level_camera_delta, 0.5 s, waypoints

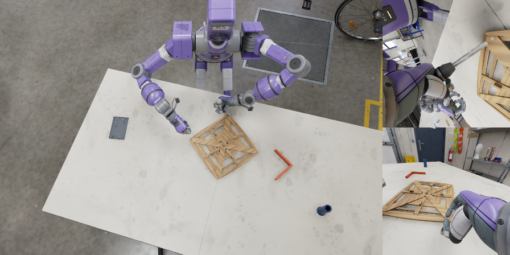R -68 1613 703, 45 88 16, 37 -2 -93, 0, tips 18 36 106, 18 58 108, 7 43 74, -10 40 66. L 80 1538 762, -74 34 -58, 48 -35 -81, 0, tips 35 -64 103, 20 -37 68, 5 -36 68, -9 -33 61. Base. Camera 1689, -3 92 40, 100 3 0

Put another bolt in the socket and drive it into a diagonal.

R404506520499567507500t500500500i500500500m499500500r500500500 L500498500500500500500t499499500i500491488m500491493r499492492 B500500500
